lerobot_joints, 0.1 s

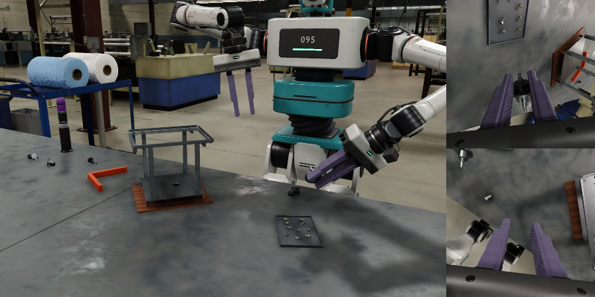R joints 110 31 -103 96 -69 76 38, 465 -75 250, 1 19 -98, 41 -90 -17, 32. L joints 74 55 -97 86 -47 45 40, 513 157 99, 13 -74 -66, 55 -50 67, 23. Torso joints 366. Base. Camera 1436 398 459, -84 -47 -29, -49 87 0
{"right_j1.pos": 109.9, "right_j2.pos": 30.5, "right_j3.pos": -102.9, "right_j4.pos": 96.3, "right_j5.pos": -68.7, "right_j6.pos": 76.0, "right_j7.pos": 38.3, "right_grip.pos": 25, "left_j1.pos": 74.4, "left_j2.pos": 55.3, "left_j3.pos": -97.0, "left_j4.pos": 86.3, "left_j5.pos": -46.6, "left_j6.pos": 45.0, "left_j7.pos": 40.0, "left_grip.pos": 18, "t1.pos": 366.0, "forward.pos": 0.0, "left.pos": 0.0, "turn_left.pos": 0.0}

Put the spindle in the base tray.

{"right_j1.pos": 108.8, "right_j2.pos": 27.9, "right_j3.pos": -104.3, "right_j4.pos": 98.2, "right_j5.pos": -70.0, "right_j6.pos": 70.2, "right_j7.pos": 49.1, "right_grip.pos": 25, "left_j1.pos": 72.7, "left_j2.pos": 51.7, "left_j3.pos": -98.1, "left_j4.pos": 85.2, "left_j5.pos": -33.9, "left_j6.pos": 45.4, "left_j7.pos": 48.8, "left_grip.pos": 0, "t1.pos": 365.7, "forward.pos": 0.0, "left.pos": 0.0, "turn_left.pos": 0.0}
